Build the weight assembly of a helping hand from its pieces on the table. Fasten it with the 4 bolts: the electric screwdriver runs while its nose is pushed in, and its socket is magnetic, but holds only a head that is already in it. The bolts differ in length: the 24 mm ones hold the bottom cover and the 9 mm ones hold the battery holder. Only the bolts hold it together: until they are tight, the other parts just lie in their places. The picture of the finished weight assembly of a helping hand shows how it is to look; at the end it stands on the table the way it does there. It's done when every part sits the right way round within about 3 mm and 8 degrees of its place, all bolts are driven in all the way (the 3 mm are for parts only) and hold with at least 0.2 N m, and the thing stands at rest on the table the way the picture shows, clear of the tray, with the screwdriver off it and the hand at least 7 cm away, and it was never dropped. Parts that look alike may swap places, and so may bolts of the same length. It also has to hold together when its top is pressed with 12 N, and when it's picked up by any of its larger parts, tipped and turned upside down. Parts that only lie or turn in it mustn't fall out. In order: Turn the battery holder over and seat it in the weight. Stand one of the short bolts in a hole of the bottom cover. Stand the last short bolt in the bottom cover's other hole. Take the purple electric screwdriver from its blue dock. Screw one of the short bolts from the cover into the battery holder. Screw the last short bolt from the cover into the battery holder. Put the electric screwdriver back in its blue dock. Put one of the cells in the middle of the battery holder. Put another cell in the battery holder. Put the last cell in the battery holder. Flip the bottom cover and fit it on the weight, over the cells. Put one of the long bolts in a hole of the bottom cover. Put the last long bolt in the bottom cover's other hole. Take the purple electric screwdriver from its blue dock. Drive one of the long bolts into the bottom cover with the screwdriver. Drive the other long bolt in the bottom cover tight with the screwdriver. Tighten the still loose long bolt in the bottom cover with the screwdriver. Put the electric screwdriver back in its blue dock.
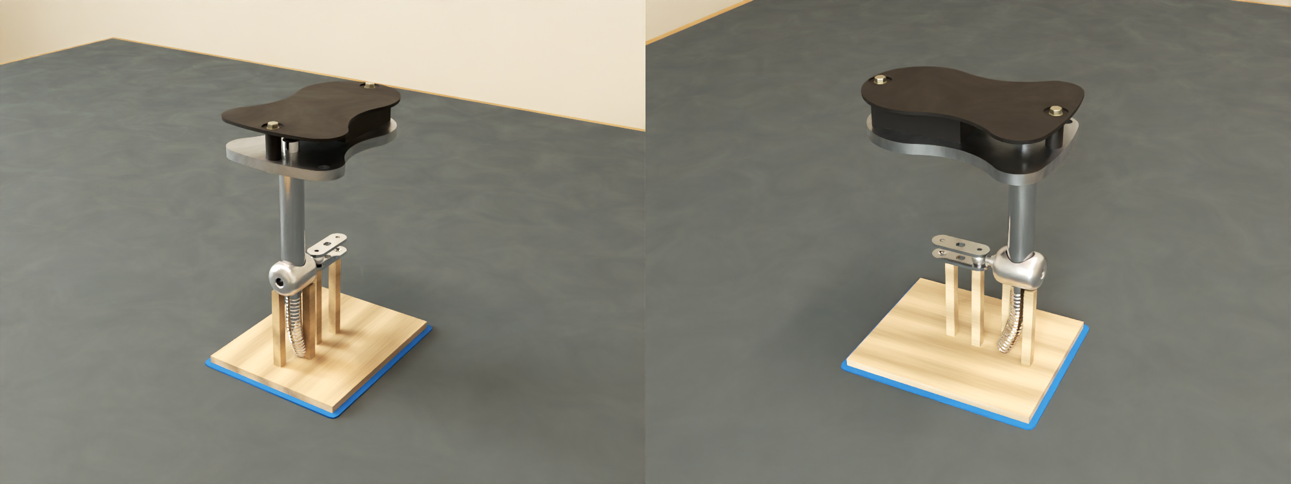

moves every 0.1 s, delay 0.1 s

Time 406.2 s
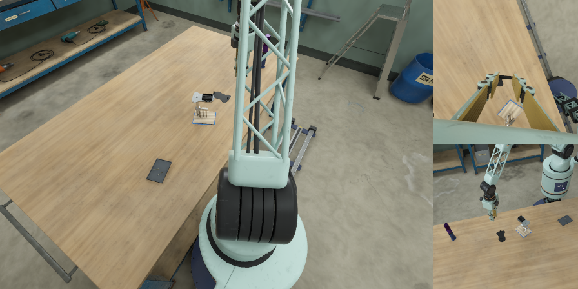C554 R527662485500600502540502408041e521488406

R463484469498475501500
R463486470498474501500
R463487470498474501500
R461487470498474501500
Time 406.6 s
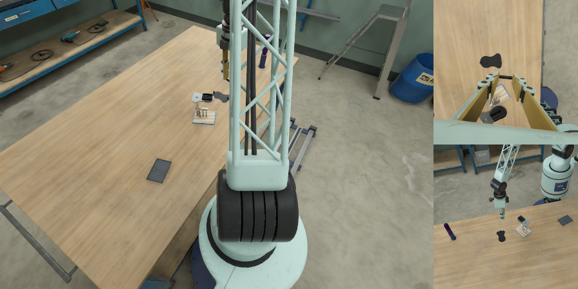C554 R509654470500600502574501433041e512478396

R461488469498474500500
R462490469498474500500
R464495471498476501500
R467500473498477501500
